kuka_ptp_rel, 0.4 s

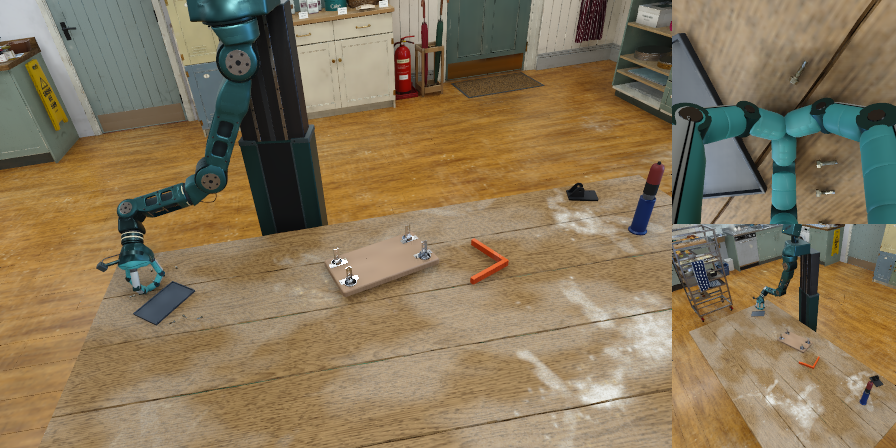R joints 73 20 62 55 -83 85, 322 -353 0, 24 6 -97, -94 -24 -25, 1, tips 0 -7 135, 8 5 137, -8 5 136. Torso joints 715. Base. Camera 1237 427 870, -81 -16 -56, -12 99 -11

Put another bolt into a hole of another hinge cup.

PTP_REL {A1 -1.27, A2 -1.33, A3 5.34, A4 -1.45, A5 -1.24, A6 4.06}
GRIP(0.0)
SET_index({index_x 1.3, index_y 0.4, index_z 1.2})
SET_middle({middle_x -1.9, middle_y 0.7, middle_z 1.4})
